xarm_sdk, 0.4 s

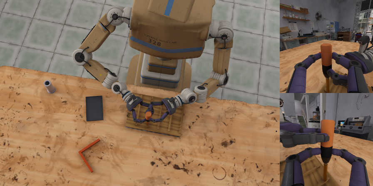R 505 -30 145, 63 78 0, 78 -63 0, 23, tips 0 -20 130, 0 20 130. L 499 -31 186, 60 -80 0, -80 -60 0, 23, tips 0 21 144, 0 -19 145. Base. Camera 995 -35 1742, -37 -4 -93, -16 99 2
right.set_servo_cartesian([504.7, -30.4, 145.3, -20.7, -89.7, -108.2])
right.set_gripper_position(157)
right.move_thumb(0.0, -20.0, 129.8)
right.move_index(0.0, 19.8, 129.9)
left.set_servo_cartesian([498.8, -31.0, 185.8, -75.3, -89.7, -157.9])
left.set_gripper_position(155)
left.move_thumb(0.0, 20.7, 144.4)
left.move_index(0.0, -19.0, 144.5)
base.move(0.0, 0.0, 0.0)

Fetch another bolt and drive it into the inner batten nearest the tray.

right.set_servo_cartesian([504.1, -30.5, 143.8, -32.2, -89.8, -96.7])
right.set_gripper_position(58)
right.move_thumb(0.0, -3.5, 120.5)
right.move_index(0.0, -5.5, 113.7)
left.set_servo_cartesian([499.1, -31.2, 184.8, -96.5, -89.6, -136.8])
left.set_gripper_position(56)
left.move_thumb(0.0, -4.2, 133.1)
left.move_index(0.0, 16.8, 125.5)
base.move(0.1, 0.1, 0.0)
